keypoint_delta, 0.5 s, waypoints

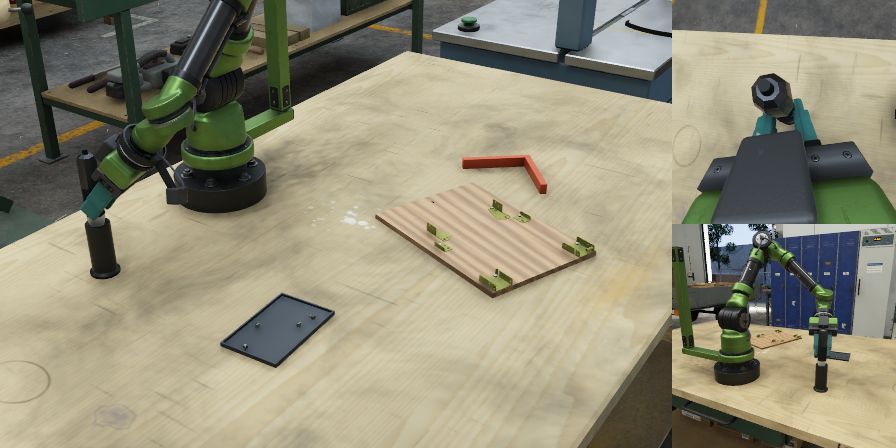R -376 620 1206, -61 76 22, 34 0 94, 28. Camera 1503, -1 48 88, 100 2 0

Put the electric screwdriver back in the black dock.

R501504499492500480507500521
